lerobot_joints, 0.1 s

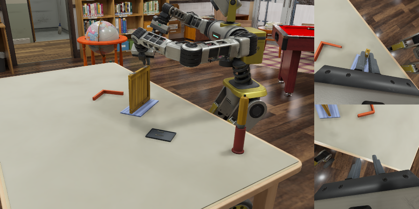R joints 103 83 -79 129 -92 90 -13, 388 -320 274, 42 0 -91, 78 -50 37, 34. L joints 86 22 -78 78 -62 76 120, 468 -29 224, -22 -61 -76, -92 38 -3, 12. Torso joints 362. Base. Camera 653 1447 613, -15 -91 -39, -99 16 0
{"right_j1.pos": 103.4, "right_j2.pos": 82.5, "right_j3.pos": -79.4, "right_j4.pos": 128.9, "right_j5.pos": -91.9, "right_j6.pos": 90.3, "right_j7.pos": -13.5, "right_grip.pos": 31, "left_j1.pos": 85.9, "left_j2.pos": 22.4, "left_j3.pos": -78.2, "left_j4.pos": 77.5, "left_j5.pos": -62.3, "left_j6.pos": 76.2, "left_j7.pos": 119.7, "left_grip.pos": 11, "t1.pos": 362.0, "forward.pos": 0.0, "left.pos": 0.0, "turn_left.pos": 0.0}

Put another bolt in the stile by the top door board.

{"right_j1.pos": 103.4, "right_j2.pos": 82.5, "right_j3.pos": -79.4, "right_j4.pos": 128.9, "right_j5.pos": -91.9, "right_j6.pos": 90.3, "right_j7.pos": -13.5, "right_grip.pos": 31, "left_j1.pos": 85.9, "left_j2.pos": 22.4, "left_j3.pos": -78.2, "left_j4.pos": 77.5, "left_j5.pos": -62.3, "left_j6.pos": 76.2, "left_j7.pos": 119.7, "left_grip.pos": 19, "t1.pos": 362.0, "forward.pos": 0.0, "left.pos": 0.0, "turn_left.pos": 0.0}
